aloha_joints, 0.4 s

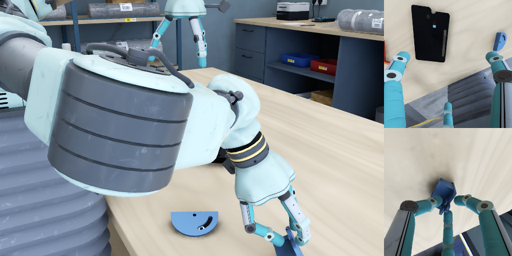R joints 71 82 -89 127 -156 86 -123, 423 -450 69, 40 -22 -89, 78 -42 46, 26, tips 0 -21 146, 18 11 146, -18 10 146. L joints 109 10 -88 92 -110 116 -46, 452 -19 288, -1 0 -100, 0 -100 0, 142, tips 0 82 147, 71 -41 147, -71 -41 147. Torso joints 308. Base. Camera 47 -841 438, 43 84 -34, 89 -46 -1
[1.909, 0.181, -1.538, 1.601, -1.913, 2.027, -0.807, 1.00, 0.000, 0.082, 0.147, 0.071, -0.041, 0.147, -0.071, -0.041, 0.147, 1.240, 1.423, -1.546, 2.220, -2.719, 1.509, -2.146, 0.18, 0.000, -0.021, 0.146, 0.018, 0.011, 0.146, -0.018, 0.010, 0.146, 0.308, 0.000, 0.000, 0.000]

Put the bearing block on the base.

[1.909, 0.181, -1.538, 1.602, -1.913, 2.027, -0.807, 1.00, 0.000, 0.082, 0.147, 0.071, -0.041, 0.147, -0.071, -0.041, 0.147, 1.230, 1.418, -1.549, 2.208, -2.723, 1.492, -2.138, 0.16, 0.000, -0.018, 0.146, 0.016, 0.010, 0.146, -0.015, 0.009, 0.146, 0.308, 0.000, 0.000, 0.000]
